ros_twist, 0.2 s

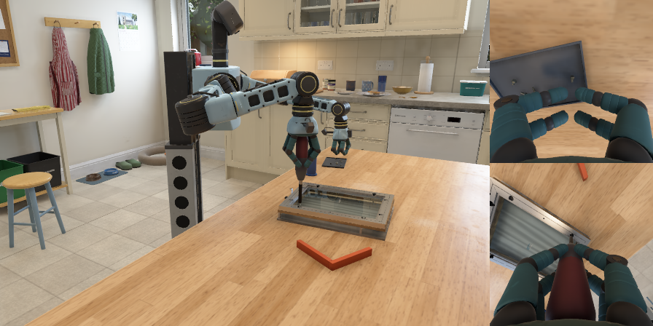R 322 -463 184, 0 -3 -100, -99 -15 1, 7, tips 19 -12 129, 19 11 129, -19 11 128, -19 -12 129. L 584 187 23, 6 -4 -100, 49 87 0, 7, tips 19 12 109, 19 -12 109, -19 -12 109, -19 12 109. Base. Camera 198 -1501 485, -4 96 -28, 100 3 -1

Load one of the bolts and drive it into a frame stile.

right_twist: {linear: {x: -0.009, y: -0.006, z: -0.030}, angular: {x: 0.00, y: 0.00, z: 0.00}}
right_gripper: {position: 0.000}
right_thumb: {thumb_x: 0.000, thumb_y: 0.000, thumb_z: 0.000}
right_index: {index_x: 0.000, index_y: 0.000, index_z: 0.000}
right_middle: {middle_x: 0.000, middle_y: 0.000, middle_z: 0.000}
right_ring: {ring_x: 0.000, ring_y: 0.000, ring_z: 0.000}
left_twist: {linear: {x: 0.000, y: 0.000, z: 0.000}, angular: {x: 0.00, y: 0.00, z: 0.00}}
left_gripper: {position: 0.008}
left_thumb: {thumb_x: 0.000, thumb_y: 0.000, thumb_z: 0.000}
left_index: {index_x: 0.000, index_y: 0.000, index_z: 0.000}
left_middle: {middle_x: 0.000, middle_y: 0.000, middle_z: 0.000}
left_ring: {ring_x: 0.000, ring_y: 0.000, ring_z: 0.000}
cmd_vel: {linear: {x: 0.000, y: 0.000}, angular: {z: 0.00}}
